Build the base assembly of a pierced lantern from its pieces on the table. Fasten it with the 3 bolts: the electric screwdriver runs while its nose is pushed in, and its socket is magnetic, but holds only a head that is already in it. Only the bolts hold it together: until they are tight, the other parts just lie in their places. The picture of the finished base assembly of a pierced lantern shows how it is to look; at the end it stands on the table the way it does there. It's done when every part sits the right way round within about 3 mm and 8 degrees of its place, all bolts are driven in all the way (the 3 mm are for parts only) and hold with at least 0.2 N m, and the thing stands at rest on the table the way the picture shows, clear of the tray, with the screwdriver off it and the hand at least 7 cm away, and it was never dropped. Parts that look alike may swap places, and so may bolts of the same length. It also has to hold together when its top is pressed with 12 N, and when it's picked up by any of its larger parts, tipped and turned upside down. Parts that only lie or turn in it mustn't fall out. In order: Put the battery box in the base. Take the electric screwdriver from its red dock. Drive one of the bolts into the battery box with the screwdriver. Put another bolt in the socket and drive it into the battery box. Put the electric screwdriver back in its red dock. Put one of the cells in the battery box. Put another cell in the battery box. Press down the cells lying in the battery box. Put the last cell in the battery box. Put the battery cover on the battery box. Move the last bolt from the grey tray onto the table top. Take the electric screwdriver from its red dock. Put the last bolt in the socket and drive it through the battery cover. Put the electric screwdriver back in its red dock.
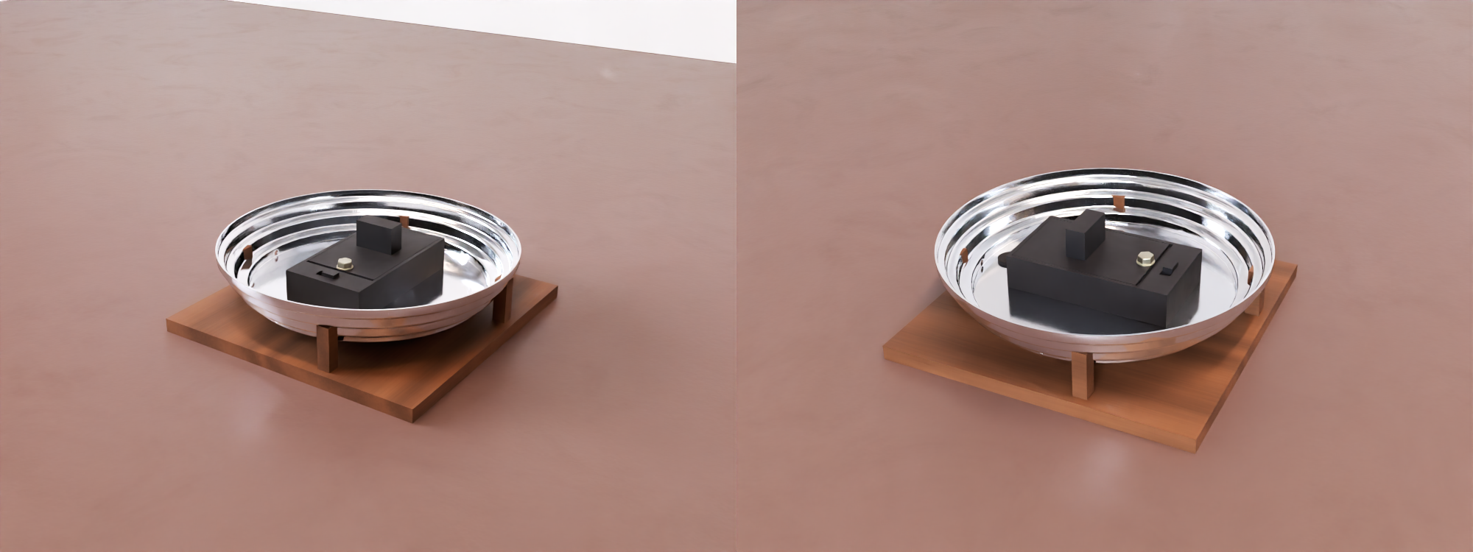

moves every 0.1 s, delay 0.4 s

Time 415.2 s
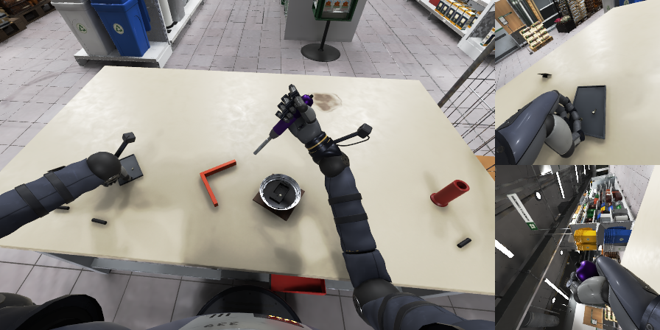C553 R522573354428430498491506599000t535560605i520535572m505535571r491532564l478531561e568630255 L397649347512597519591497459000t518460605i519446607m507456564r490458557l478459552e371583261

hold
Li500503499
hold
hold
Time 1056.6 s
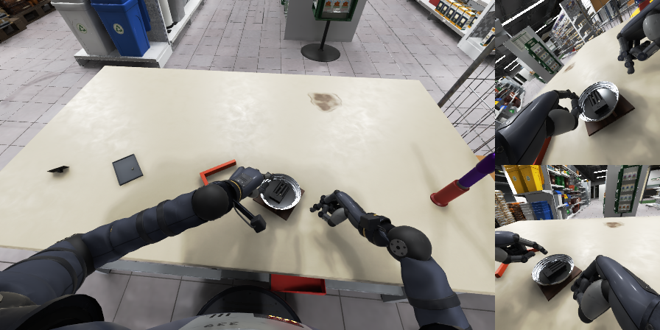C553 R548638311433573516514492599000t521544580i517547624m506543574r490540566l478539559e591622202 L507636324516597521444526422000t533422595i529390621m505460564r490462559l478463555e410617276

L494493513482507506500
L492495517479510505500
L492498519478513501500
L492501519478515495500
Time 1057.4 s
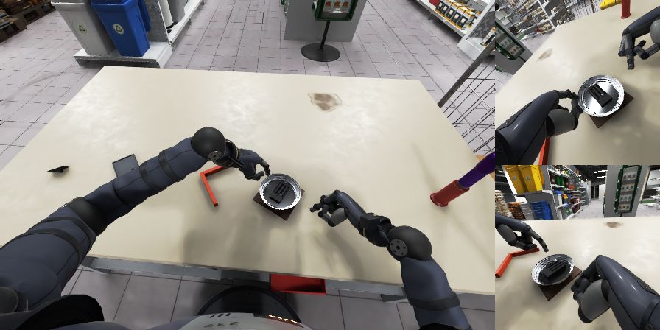C553 R548638311433573516514492599000t521544580i517547624m506543574r490540566l478539559e591622202 L502633333505597475425487435000t533422595i529390621m505460564r490462559l478463555e413605293

L493508507493509480500
L494506506495506484500
L497505504497504489500
L498503502499503493500
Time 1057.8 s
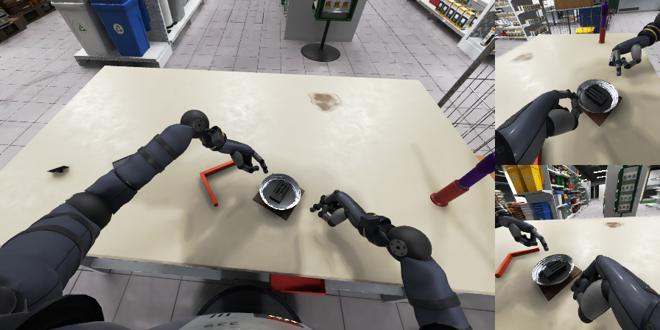C553 R548638311433573516514492599000t521544580i517547624m506543574r490540566l478539559e591622202 L500636339522584451411497455000t533422595i529390621m505460564r490462559l478463555e416606294

hold
L500500500500500499500
hold
hold
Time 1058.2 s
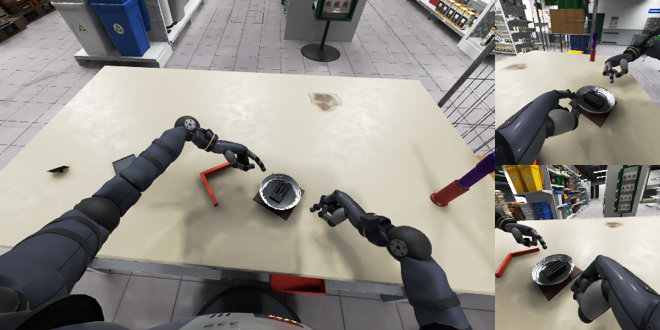C553 R548638311433573516514492599000t521544580i517547624m506543574r490540566l478539559e591622202 L498637340533577445409511461000t533422595i529390621m505460564r490462559l478463555e418608293

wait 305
Lt500502502i499500500
Lt498516516i495501501m500500502r500500501
Lt494543530i491502502m501499505r500500503l501500501
Lt487568528i489503502m501498507r500499505l501499503
Lt487568515i492504502m501499506r500498506l501499504
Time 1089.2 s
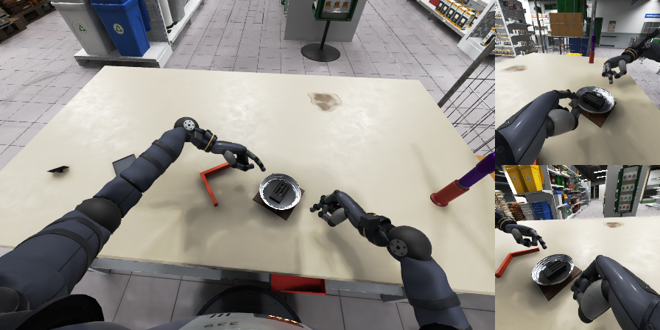C553 R548638311433573516514492599000t521544580i517547624m506543574r490540566l478539559e591622202 L498638340534576445409513461000t533422595i529390621m505460564r490462559l478463555e419608292

Lt488551501i495503501m500498506r500498505l501500502
Lt493528496m500498504l500499502
Lt496513497
Li499500500
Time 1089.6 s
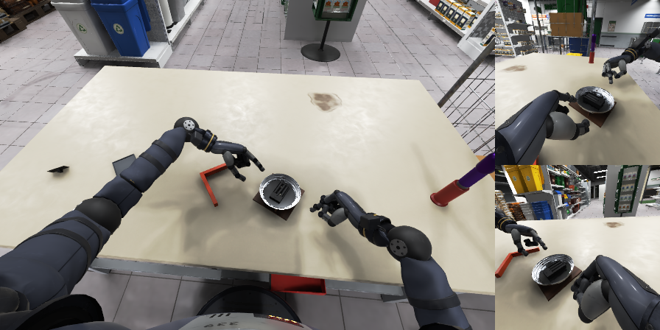C553 R548638311433573516514492599000t521544580i517547624m506543574r490540566l478539559e591622202 L498638340534576445409513461043t522483627i518393623m506458570r490461563l479462557e419608292

hold
hold
hold
hold
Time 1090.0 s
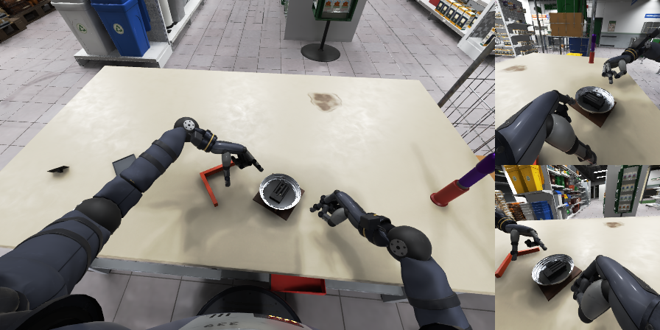C553 R548638311433573516514492599000t521544580i517547624m506543574r490540566l478539559e591622202 L498638340534576445409513461071t515512623i515394624m506456574r490460566l479461559e419608292

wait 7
L497498500t500487501i500508501
L493494500500499501500t500484500i500511501
L484490500500496502500t500486498i500512501
L473488501501493503500t500490493i500513492
L463487502501490505500t500488486i500514486
L456487502501488506500t501490485i501513483
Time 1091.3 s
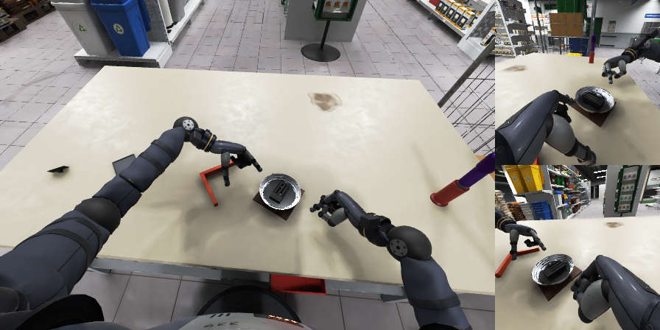C553 R548638311433573516514492599000t521544580i517547624m506543574r490540566l478539559e591622202 L497637340534576445409513461062t515505624i515400625m506456574r490460566l479461559e418608292

L452488501501487506500t501489489i501510489
L449490501501486507500t501489495i501510496
L448494501500486507500t501490498i501510499e462482476
L448496500500485507500t500496500i500501500
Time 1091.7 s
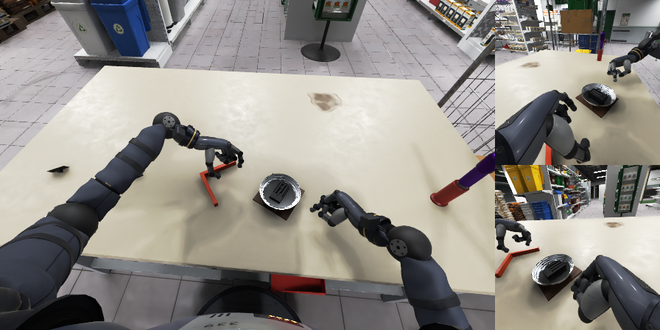C553 R548638311433573516514492599000t521544580i517547624m506543574r490540566l478539559e591622202 L482631342536579451415507448032t516486612i515420612m506456574r490460566l479461559e404605286

L448497500501485507500t500499499i500501499m500500498r500500498l500500499
L449497501501486507500t500499499i500501499m500500497r500500497l501500497
L449497503501486507500m500500497
L449497503501486507500t500498499i500503499m500500497r500500497l501499497
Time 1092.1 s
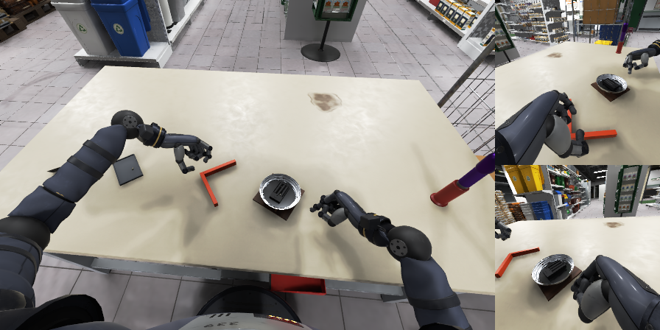C553 R548638311433573516514492599000t521544580i517547624m506543574r490540566l478539559e591622202 L462628343537583459426500433017t517476607i517431608m506456574r490460566l479461559e391600279

L449498502501486507500t500497500i500503500m500500497r500500497l500500498
L449499502501486507500i500503500m500500497r500500497l500500498
L448499502501485508500m500500497r500500497l500500498
L447500502501485508500t500498500i500502500m500500497l500499498
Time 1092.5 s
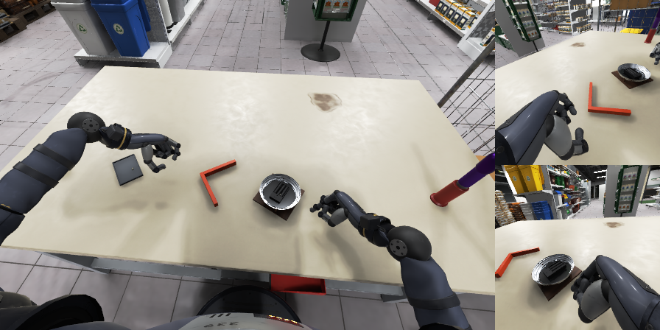C553 R548638311433573516514492599000t521544580i517547624m506543574r490540566l478539559e591622202 L437627344536588470445494417015t517474606i517432607m506456571r490460563l479461556e376589265

L447501502501486507500t500498500i500502500m500500497r500499498
L447502502501486507500t501498500i501503500l500499499
L447502502501485508500t501498500m500499498l500499499
L448502503501485508500t501501501i500499501m500500506r500501504l500501504
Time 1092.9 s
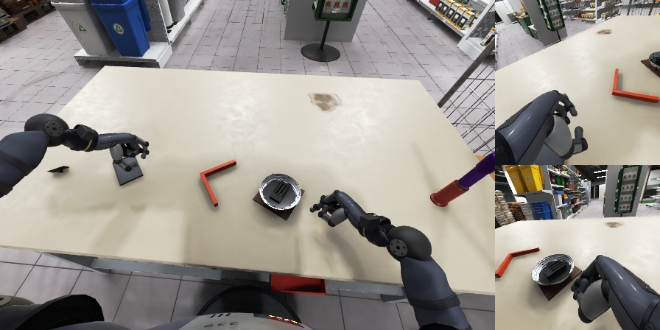C553 R548638311433573516514492599000t521544580i517547624m506543574r490540566l478539559e591622202 L417627345532592479463491407011t517472606i518435607m506456568r490460560l479461554e370582259

L448501504502486508500t500501501l500501504
L449500504501486507500i499498501m500500506
L449500504501485507500m500500505r500500502l500500502
L447501503501485508500r500500502l500500502
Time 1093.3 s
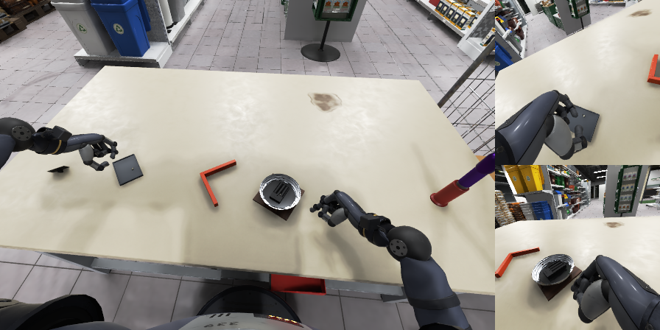C553 R548638311433573516514492599000t521544580i517547624m506543574r490540566l478539559e591622202 L390628347525596488489490401007t518469606i518437607m506456566r491459559l479460553e364569251

L446504501501486508500m500500502
L446506499501486508500r500500503l501500502
L448508500501485508500
L450509502502485507500
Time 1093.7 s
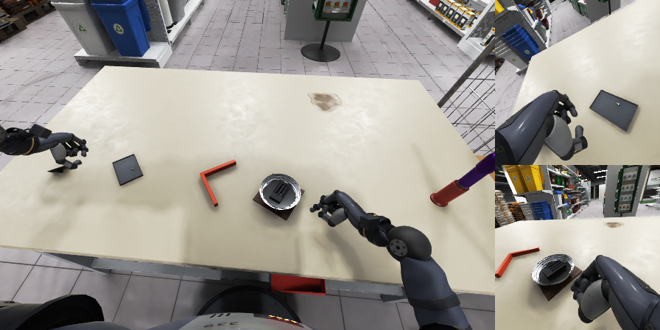C553 R548638311433573516514492599000t521544580i517547624m506543574r490540566l478539559e591622202 L367628349517598494512492401009t518470607i517435608m506456574r491460563l478460557e363564250

L456511503501487506500
L464513504501490506500
L475513504501492505500
L485511503500495503500
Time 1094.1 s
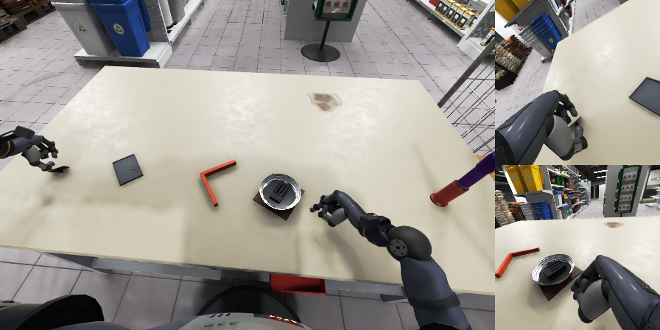C553 R548638311433573516514492599000t521544580i517547624m506543574r490540566l478539559e591622202 L346631350508600498531495405009t518470607i517435608m506456574r491460566l479461559e364565250

L493507501500498502500
L498503501
hold
hold
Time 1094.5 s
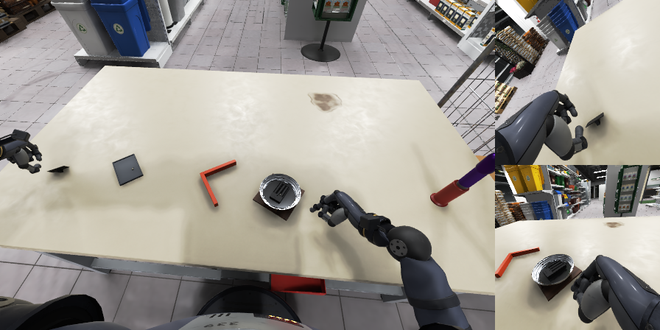C553 R548638311433573516514492599000t521544580i517547624m506543574r490540566l478539559e591622202 L332636351502600500545499411009t518470607i517435608m506456574r491460566l479460559e366573254

hold
hold
hold
hold
hold
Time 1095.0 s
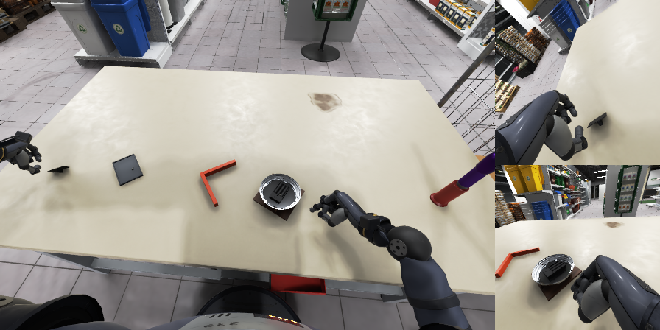C553 R548638311433573516514492599000t521544580i517547624m506543574r490540566l478539559e591622202 L331638352500600500545500411009t518470607i517435608m506456574r491460566l479460559e367575256

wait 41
L501501500t500503500i500497500
L504503502
L508506504t499506500i499494500
L512510507500501500500t499507501i499494500
L513514507t499506500i499495500
L509516505t499505500i499496500
L505515503i500498500
L501513503
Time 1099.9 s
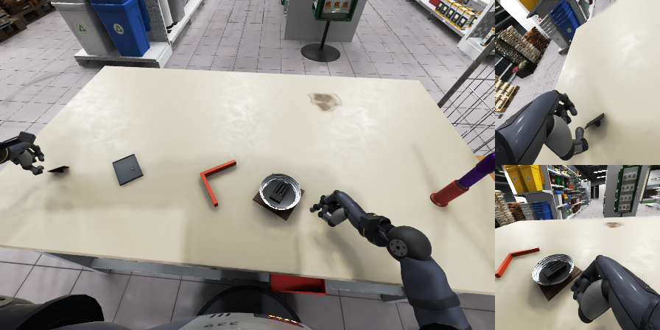C553 R548638311433573516514492599000t521544580i517547624m506543574r490540566l478539559e591622202 L333639353500600500545500411016t517475607i517431608m506456574r491460566l479460559e368577257

L498509504
L497505505
L496501507
L496498508
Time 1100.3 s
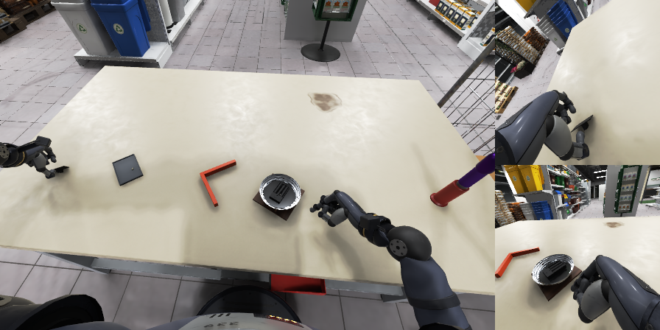C553 R548638311433573516514492599000t521544580i517547624m506543574r490540566l478539559e591622202 L336645355500600500545500410024t516480607i516426608m506456574r491460566l479460559e369581258

L495496509
L495495509
L495495509
L495496510
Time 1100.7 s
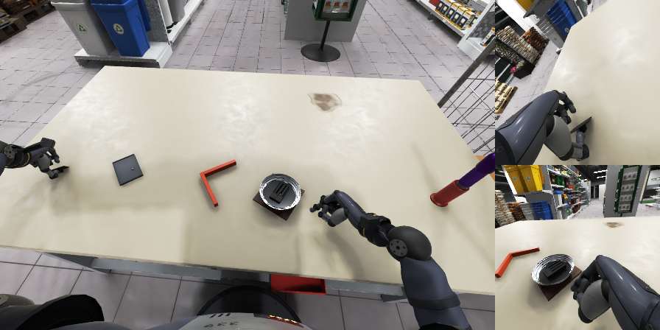C553 R548638311433573516514492599000t521544580i517547624m506543574r490540566l478539559e591622202 L335648358501600500545500410025t516481607i517426608m506456574r491460566l479460559e372584263

L495497510
L496497509
L497494507
L497489504
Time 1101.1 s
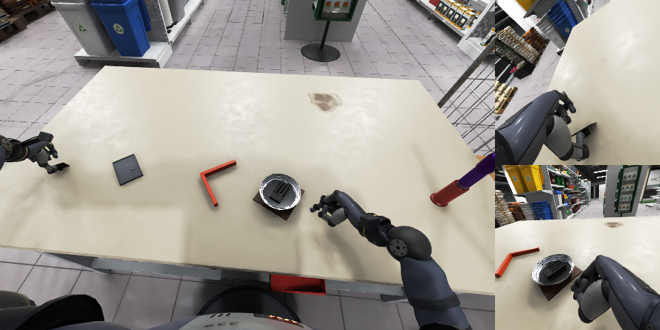C553 R548638311433573516514492599000t521544580i517547624m506543574r490540566l478539559e591622202 L333646361501600500545500410025t516481607i517426608m506456574r491460566l479460559e374584267

L498488502
L499489502
L500493501
hold
